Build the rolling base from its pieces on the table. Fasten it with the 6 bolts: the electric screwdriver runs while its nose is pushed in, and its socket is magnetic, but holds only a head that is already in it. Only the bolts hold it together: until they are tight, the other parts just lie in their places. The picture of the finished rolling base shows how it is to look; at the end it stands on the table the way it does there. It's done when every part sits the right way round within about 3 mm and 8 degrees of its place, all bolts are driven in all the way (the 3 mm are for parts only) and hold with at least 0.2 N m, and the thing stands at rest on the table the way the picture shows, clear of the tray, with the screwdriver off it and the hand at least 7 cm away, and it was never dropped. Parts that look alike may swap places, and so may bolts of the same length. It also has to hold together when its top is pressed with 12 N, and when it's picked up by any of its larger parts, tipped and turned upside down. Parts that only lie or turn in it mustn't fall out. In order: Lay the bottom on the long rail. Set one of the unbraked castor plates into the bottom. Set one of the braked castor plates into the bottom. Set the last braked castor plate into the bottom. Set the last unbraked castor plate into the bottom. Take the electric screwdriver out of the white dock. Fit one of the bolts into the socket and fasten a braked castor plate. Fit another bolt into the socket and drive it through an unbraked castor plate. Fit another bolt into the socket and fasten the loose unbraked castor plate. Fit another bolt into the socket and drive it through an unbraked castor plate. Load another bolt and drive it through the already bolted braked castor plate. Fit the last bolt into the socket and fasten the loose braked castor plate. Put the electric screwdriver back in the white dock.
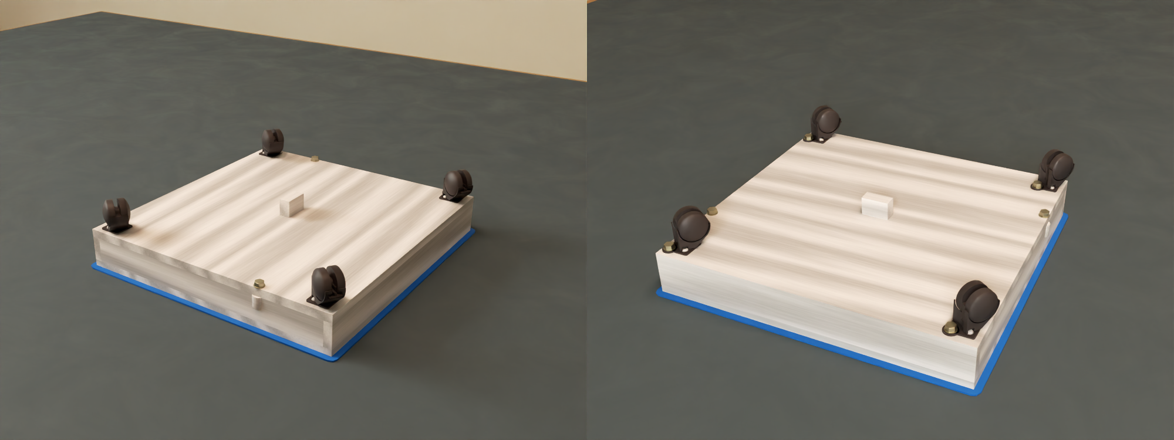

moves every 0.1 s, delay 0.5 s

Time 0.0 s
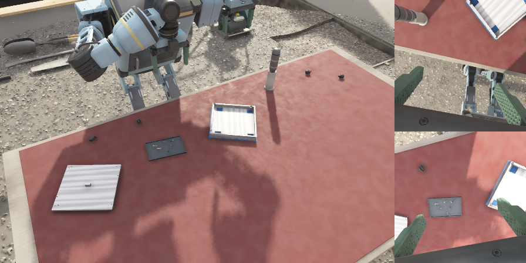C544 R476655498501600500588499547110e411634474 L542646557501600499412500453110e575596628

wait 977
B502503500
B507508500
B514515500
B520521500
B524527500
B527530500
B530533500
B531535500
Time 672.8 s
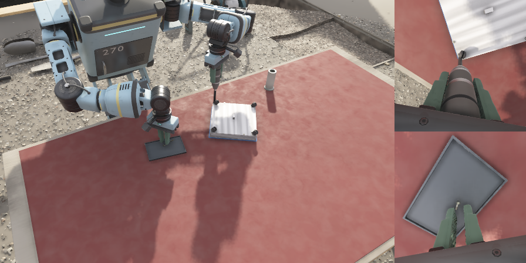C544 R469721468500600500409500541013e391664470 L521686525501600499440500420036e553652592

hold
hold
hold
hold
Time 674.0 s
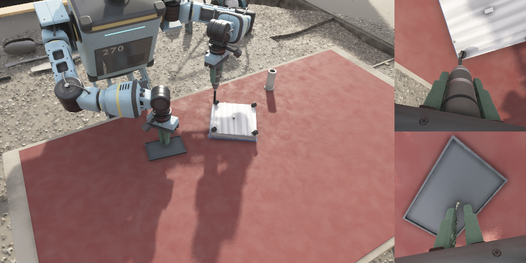C544 R469721468500600500409500541013e391664470 L521686525501600499440500420036e553652592

hold
hold
hold
R500499500
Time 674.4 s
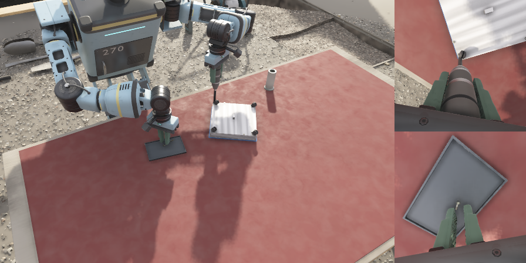C544 R469721468500600500409500541013e391664470 L521686525501600499440500420036e553652592

R500492500500502500500
R501484500500506500497
R503479499500516500500
R504479498500527500500
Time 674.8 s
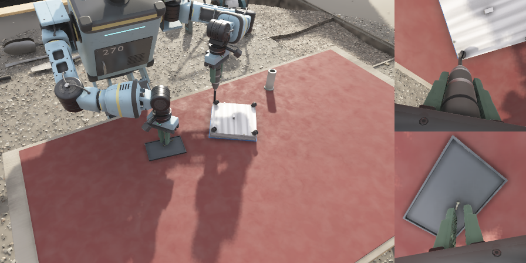C544 R469721468500600500409500541013e391664470 L521686525501600499440500420036e553652592

R505494497500530500500
R504513497500526500500
R502522498500515501500 L501505500
R501520499
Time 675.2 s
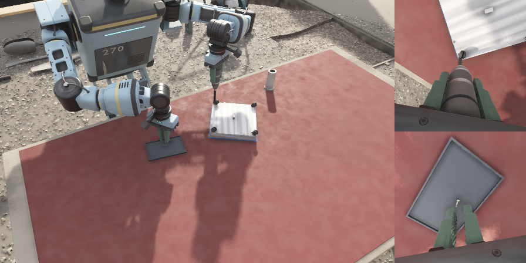C544 R469718468500600500410500544011e391663470 L521686525501600499440500420036e553652592

R501513500500501500500
L501504501
R500501499
hold
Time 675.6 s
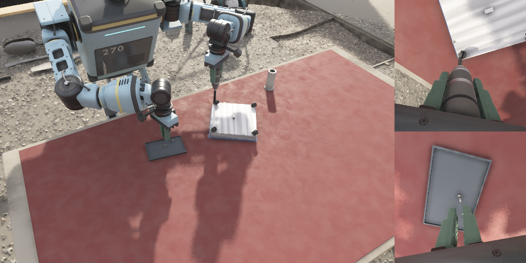C544 R470715467501600500434501575010e392662470 L521686525501600499440499420036e553652592

hold
hold
hold
hold
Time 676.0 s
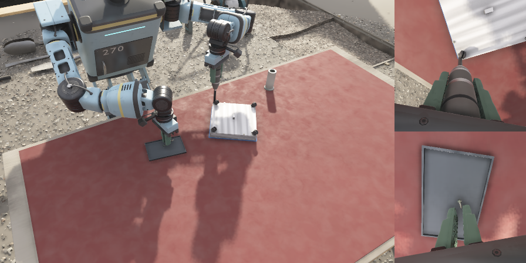C544 R471721467500600500438500578010e393665471 L521686525501600499440499420036e553652592

hold
hold
hold
hold
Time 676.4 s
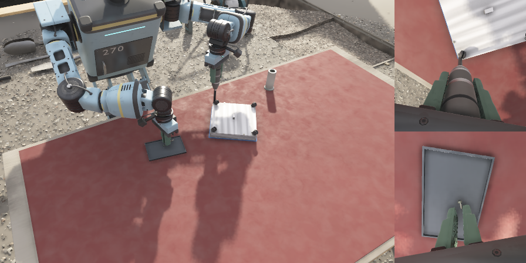C544 R470721466500600500438500578010e393665471 L521686525501600499440499420036e553652593

hold
hold
hold
hold
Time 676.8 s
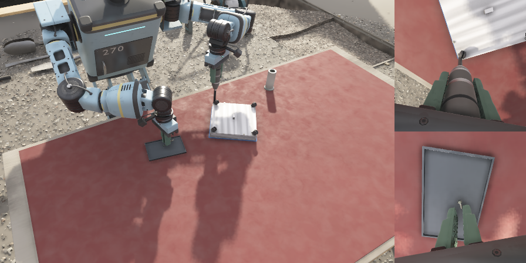C544 R470721466500600500438500578010e393665471 L521686525501600499440499420036e553652593

hold
hold
hold
hold
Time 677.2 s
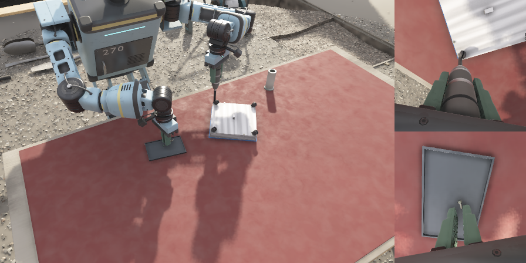C544 R470721466500600500438500578010e393665471 L521686525501600499440499420036e553652593

hold
hold
hold
hold
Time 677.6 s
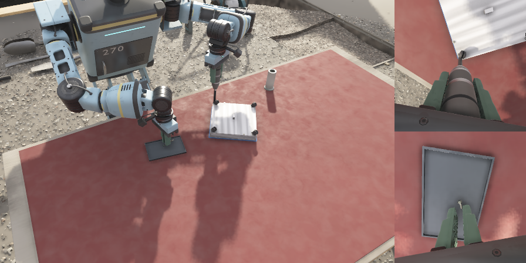C544 R470721466500600500438500578010e393665471 L521686525501600499440499420036e553652593

hold
hold
hold
hold
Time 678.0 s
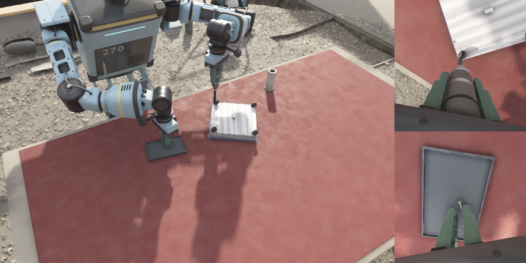C544 R470721466500600500438500578010e393665471 L521686525501600499440499420036e553652593

hold
hold
hold
hold
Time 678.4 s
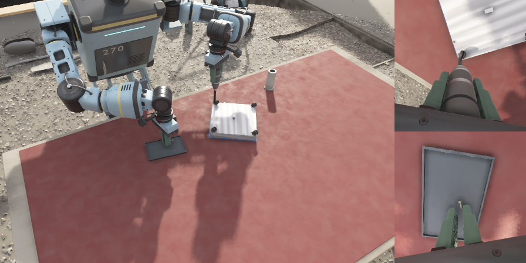C544 R470721466500600500438500578010e393665471 L521686525501600499440499420036e553652593

hold
hold
hold
hold
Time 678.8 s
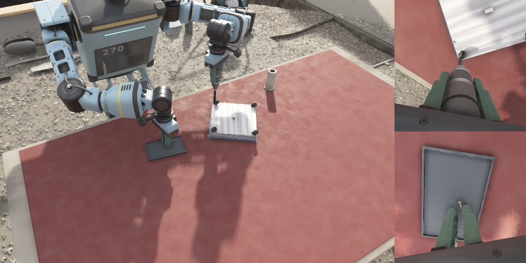C544 R470721466500600500438500578010e393665471 L521686525501600499440499420036e553652593

hold
hold
hold
hold
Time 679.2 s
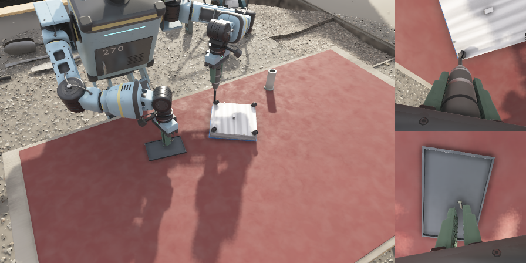C544 R470721466500600500438500578010e393665471 L521686525501600499440499420036e553652593

hold
hold
hold
hold
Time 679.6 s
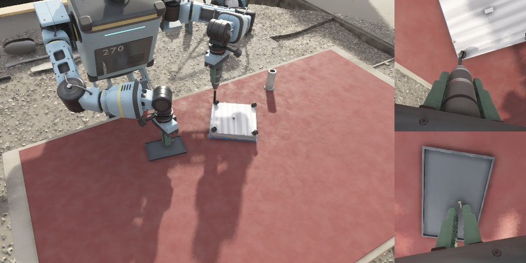C544 R470721466500600500438500578010e393665471 L521686525501600499440499420036e553652593

hold
hold
hold
hold
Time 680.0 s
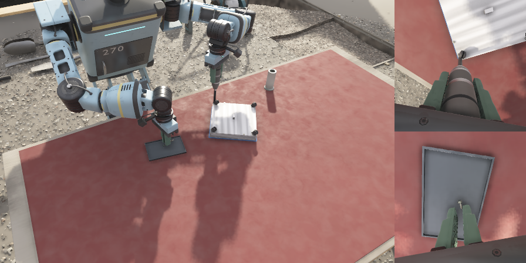C544 R470721466500600500438500578010e393665471 L521686525501600499440499420036e553652593

hold
hold
hold
hold
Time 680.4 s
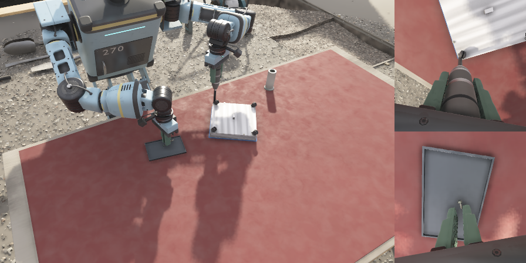C544 R470721466500600500438500578010e393665471 L521686525501600499440499420036e553652593

hold
hold
hold
hold
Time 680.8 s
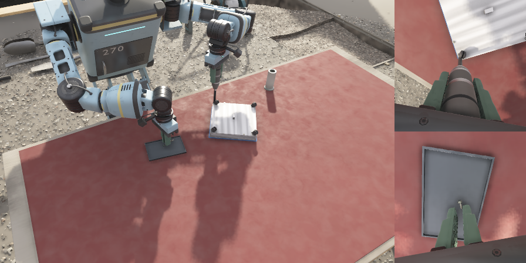C544 R470721466500600500438500578010e393665471 L521686525501600499440499420036e553652593

hold
hold
hold
hold
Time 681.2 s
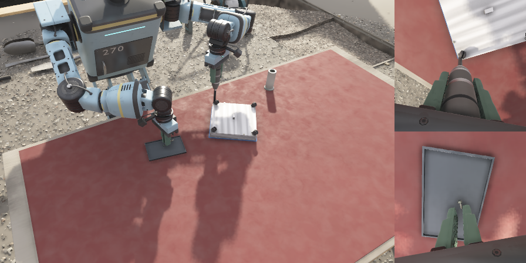C544 R470721466500600500438500578010e393665471 L521686525501600499440499420036e553652593

hold
hold
hold
hold
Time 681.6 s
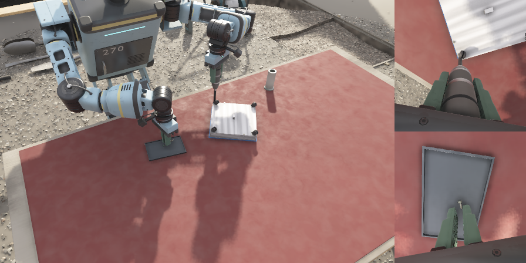C544 R470721466500600500438500578010e393665471 L521686525501600499440499420036e553652593

hold
hold
hold
hold
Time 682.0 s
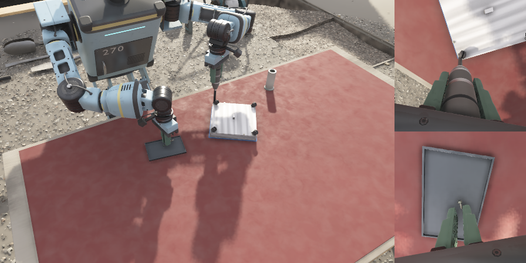C544 R470721466500600500438500578010e393665471 L521686525501600499440499420036e553652593

hold
hold
hold
hold
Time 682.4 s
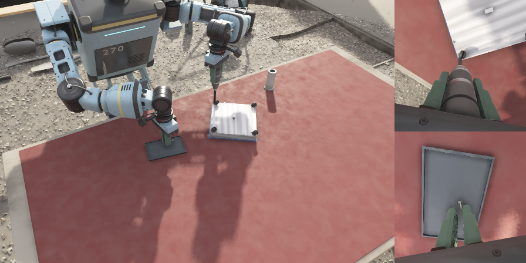C544 R470721466500600500438500578010e393665471 L521686525501600499440499420036e553652593

hold
hold
hold
R500502501
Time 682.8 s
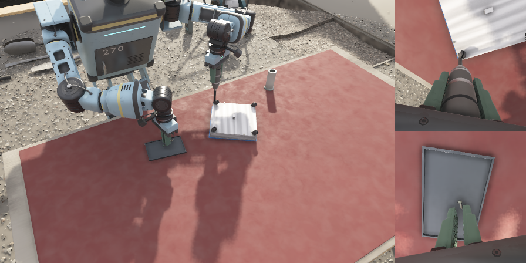C544 R470721466500600500438500578010e393665471 L521686525501600499440499420036e553652593

R499504501
R499505501
R500504500
R500504500
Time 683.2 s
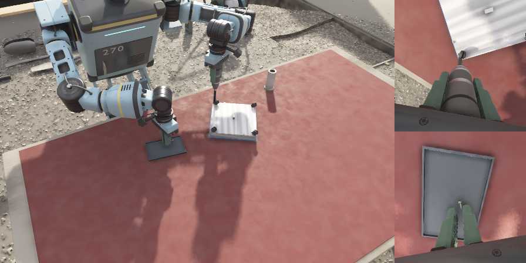C544 R470721466500600500438500578010e393665471 L521686525501600499440499420036e553652593

R500504500
R500505500
R501504500
R501503500
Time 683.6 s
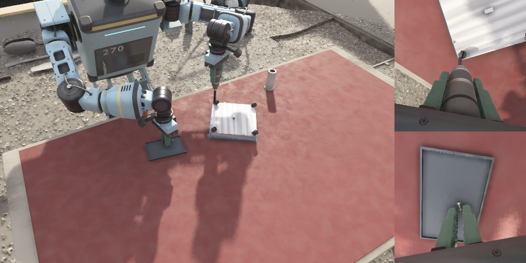C544 R470722467500600500438500578010e392666471 L521686525501600499440499420036e553652593

R501503500
R501504500
R500500500
hold
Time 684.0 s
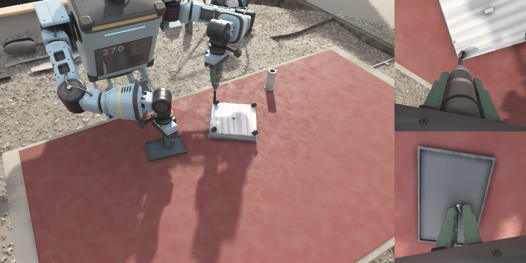C544 R470724467500600500438500578010e392667472 L521686525501600499440499420036e553652593

hold
hold
hold
R501500500500500500490
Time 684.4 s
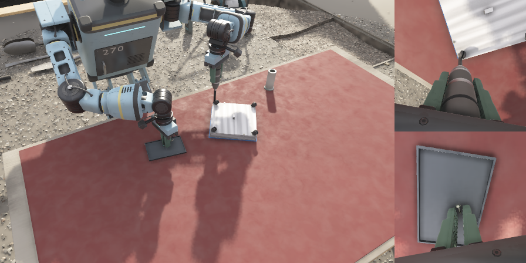C544 R470724467500600500438500578010e392667472 L521686525501600498440499420036e553652593

hold
hold
hold
hold
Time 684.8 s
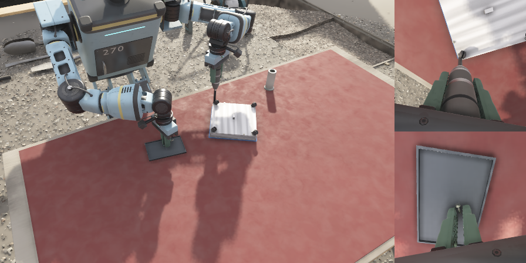C544 R470724467500600500438500578010e392667472 L521686525501600499440499420036e553652593

hold
hold
hold
R500501499
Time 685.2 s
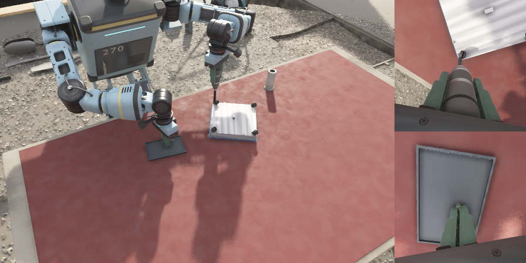C544 R470724467500600500438500578002e392667472 L521686525501600499440499420036e553652593

hold
hold
hold
hold
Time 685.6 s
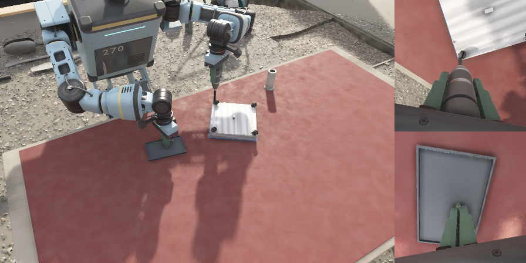C544 R470724467500600500438500578002e392667472 L521686525501600499440499420036e553652593

hold
hold
hold
hold
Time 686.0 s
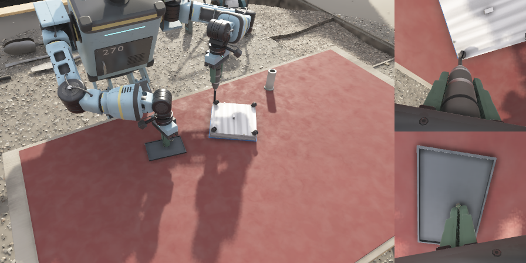C544 R470724467500600500438500578002e392667472 L521686525501600498440499420036e553652593

hold
hold
hold
hold
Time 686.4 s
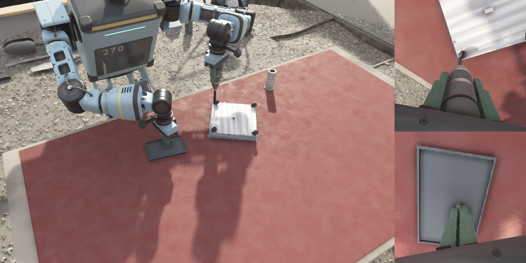C544 R470724467500600500438500578002e392667472 L521686525501600498440499420036e553652593

hold
hold
hold
hold
